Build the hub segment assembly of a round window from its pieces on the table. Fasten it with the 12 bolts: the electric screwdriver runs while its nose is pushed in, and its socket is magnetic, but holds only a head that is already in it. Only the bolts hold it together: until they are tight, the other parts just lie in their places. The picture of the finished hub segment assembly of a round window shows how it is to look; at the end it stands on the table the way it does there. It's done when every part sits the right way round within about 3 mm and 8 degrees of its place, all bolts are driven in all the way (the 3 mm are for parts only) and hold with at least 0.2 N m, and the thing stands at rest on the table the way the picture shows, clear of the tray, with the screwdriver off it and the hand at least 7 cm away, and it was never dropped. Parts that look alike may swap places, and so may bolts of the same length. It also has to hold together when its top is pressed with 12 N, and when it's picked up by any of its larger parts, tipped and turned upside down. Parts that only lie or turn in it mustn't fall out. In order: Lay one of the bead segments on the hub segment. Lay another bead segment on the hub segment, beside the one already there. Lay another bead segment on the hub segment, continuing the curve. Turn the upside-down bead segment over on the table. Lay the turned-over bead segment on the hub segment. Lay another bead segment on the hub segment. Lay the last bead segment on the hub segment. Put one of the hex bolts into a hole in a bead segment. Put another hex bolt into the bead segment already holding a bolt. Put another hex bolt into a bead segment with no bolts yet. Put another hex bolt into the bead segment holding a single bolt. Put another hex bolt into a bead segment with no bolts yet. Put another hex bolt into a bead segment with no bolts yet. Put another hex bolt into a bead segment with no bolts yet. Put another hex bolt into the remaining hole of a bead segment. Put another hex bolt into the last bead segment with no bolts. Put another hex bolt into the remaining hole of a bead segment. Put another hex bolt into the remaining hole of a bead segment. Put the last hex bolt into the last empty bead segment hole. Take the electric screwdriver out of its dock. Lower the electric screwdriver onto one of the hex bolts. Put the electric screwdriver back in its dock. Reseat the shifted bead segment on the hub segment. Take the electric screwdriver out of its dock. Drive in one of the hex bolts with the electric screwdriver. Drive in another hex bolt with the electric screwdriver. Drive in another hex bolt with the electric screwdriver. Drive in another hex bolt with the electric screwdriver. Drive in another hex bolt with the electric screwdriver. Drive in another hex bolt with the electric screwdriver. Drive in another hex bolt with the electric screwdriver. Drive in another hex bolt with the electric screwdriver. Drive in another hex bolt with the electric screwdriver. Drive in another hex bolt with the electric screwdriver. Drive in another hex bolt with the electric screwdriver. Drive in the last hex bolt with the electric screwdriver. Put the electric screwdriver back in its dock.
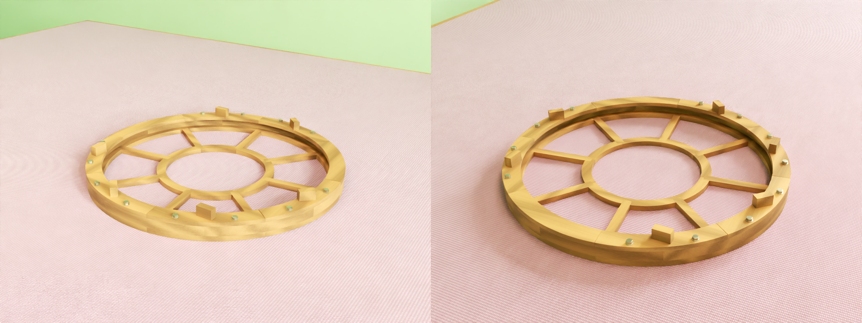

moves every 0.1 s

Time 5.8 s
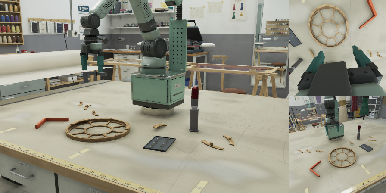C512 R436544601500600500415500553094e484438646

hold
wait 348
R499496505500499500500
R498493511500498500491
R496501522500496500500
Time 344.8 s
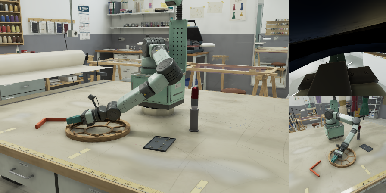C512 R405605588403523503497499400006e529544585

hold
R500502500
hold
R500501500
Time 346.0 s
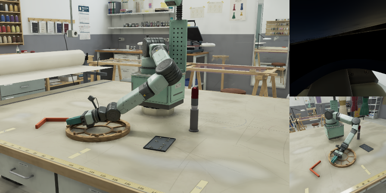C512 R405606588403523503497500400006e528544585

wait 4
R500501500
hold
hold
hold
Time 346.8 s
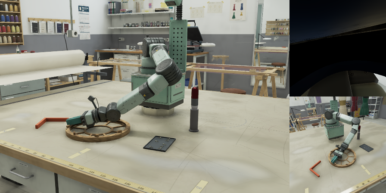C512 R405606588403523503497499400006e528544585

hold
hold
hold
hold
R500502500
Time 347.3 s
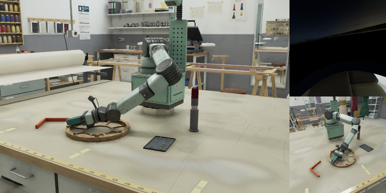C512 R405606588403523503497499400006e528544585

hold
hold
hold
hold
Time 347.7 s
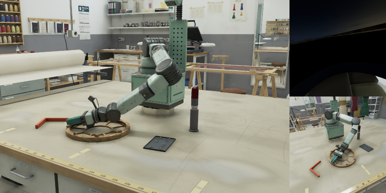C512 R405606588403523503497499400006e528544585

hold
hold
hold
hold
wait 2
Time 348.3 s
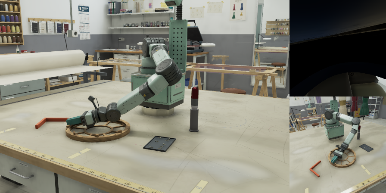C512 R405606588403523503497499400006e528544585

hold
hold
hold
hold
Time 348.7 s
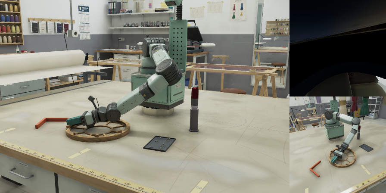C512 R405606588403523503497499400006e528544585

hold
hold
hold
hold
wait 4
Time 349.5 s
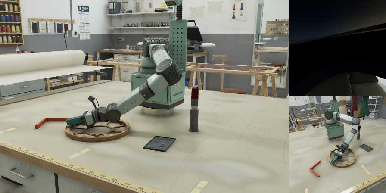C512 R405606588403523503497499400006e528544585

hold
hold
hold
hold
hold
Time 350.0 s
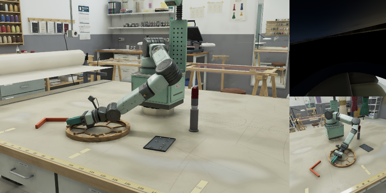C512 R405606588403523503497499400006e528544585

hold
hold
hold
hold
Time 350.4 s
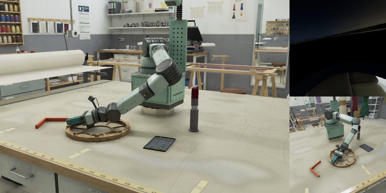C512 R405606588403523503497499400006e528544585

hold
hold
hold
hold
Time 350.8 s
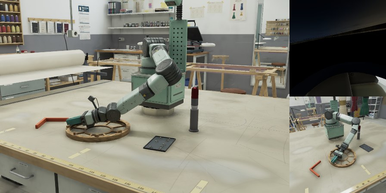C512 R405606588403523503497499400006e528544585

hold
hold
hold
hold
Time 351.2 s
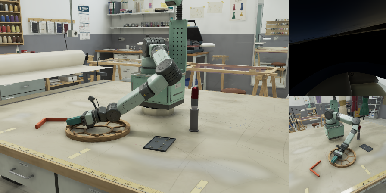C512 R405606588403523503497499400006e528544585

hold
hold
hold
hold
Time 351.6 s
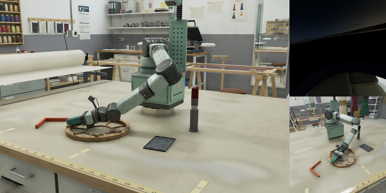C512 R405606588403523503497499400006e528544585

R500500500
R500499500
hold
R499498500
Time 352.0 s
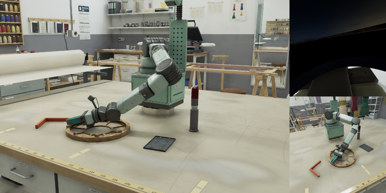C512 R405606588403523503497500400006e528544585

R499499500
R500500501
hold
hold
hold
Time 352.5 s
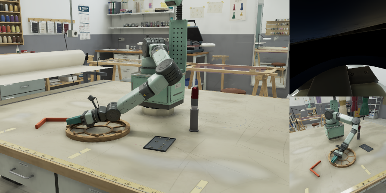C512 R405605589403523503497500400006e528544585

R500501500
hold
hold
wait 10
R500501500
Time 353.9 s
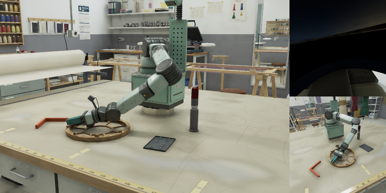C512 R405606589403523503497500400006e528544585

hold
hold
R500502499
hold
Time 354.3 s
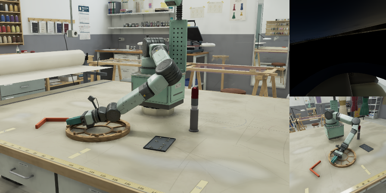C512 R405606588403523503497500400006e528544585

R500501500
hold
hold
hold
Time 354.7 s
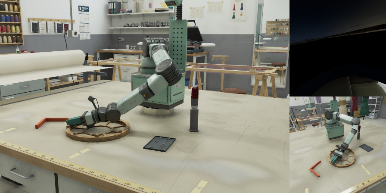C512 R405606588403523503497500400006e528545585

hold
hold
hold
hold
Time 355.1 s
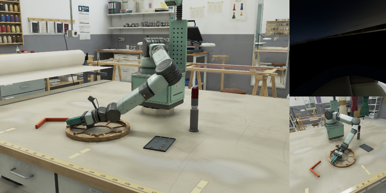C512 R405606588403523503497500400006e528545585

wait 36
R500501500
R500501500500500500515
R500501500500500500505
R500500500
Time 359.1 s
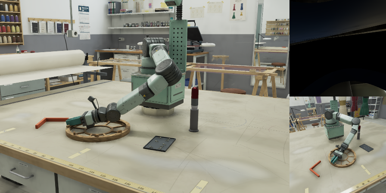C512 R405606588403523503497500400020e528545585

hold
hold
hold
hold
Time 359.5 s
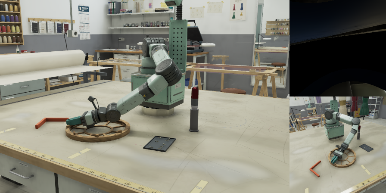C512 R405606588403523503497500400011e528545585

hold
hold
hold
hold
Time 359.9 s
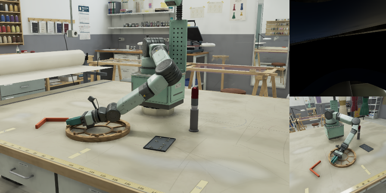C512 R405606588403523503497499400011e528545585

hold
hold
hold
hold
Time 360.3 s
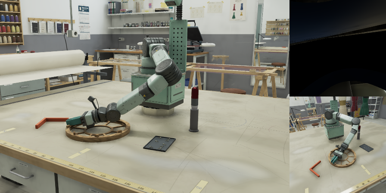C512 R405606588403523503497499400011e528545585

hold
hold
hold
hold
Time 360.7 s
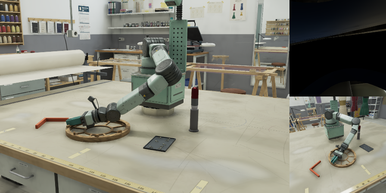C512 R405606588403523503497500400011e528545585

hold
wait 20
R502494499
R504486498500501499500
R514480494500502495500e513472496
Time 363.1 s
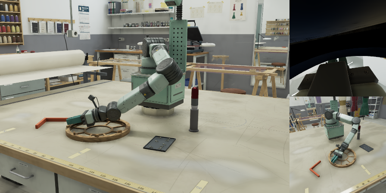C512 R405604588403524503497499400011e529542585

R527478489500503490504
R538481484499503486500
R543487482499504483500
R545492482499504483500
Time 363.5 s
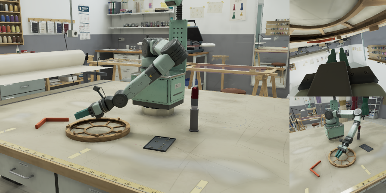C512 R420596582409541507492499400015e533517583

R546494482499505483500
R547496481499505482500
R546497481498505482500
R546499482498504482500
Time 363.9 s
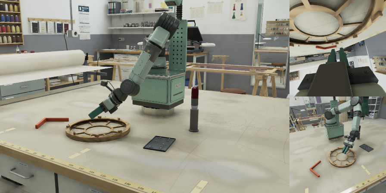C512 R439594574422562511486500401015e523489587

R548500481497504482504
R548501481497504482500
R549502480497505482500
R549503481497505482500
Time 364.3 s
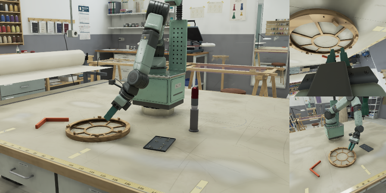C512 R459595566441580511481500402019e514476593

R548504481497505482500
R549505481496504482500
R549505481496504482500
R550506481495504482503
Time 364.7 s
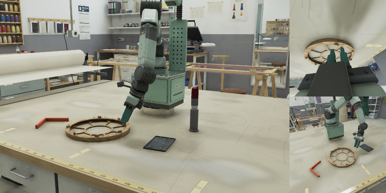C512 R479596558463592510475500403019e506472595

R550507481495505482500
R550511482495505483495
R548515482495504483500
R542519484495504485500
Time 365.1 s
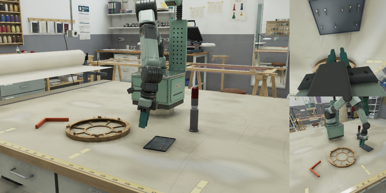C512 R500600551486599504469500405017e501475594

R535522486496503488500
R524523492497502492500
R513520497498501495500
R505514499
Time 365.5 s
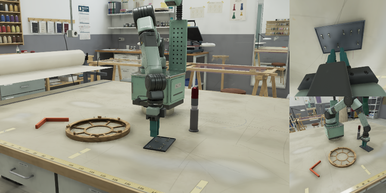C512 R510609547499600500466500406017e499482590

hold
hold
hold
hold
R500500500
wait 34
R500501500500500500494
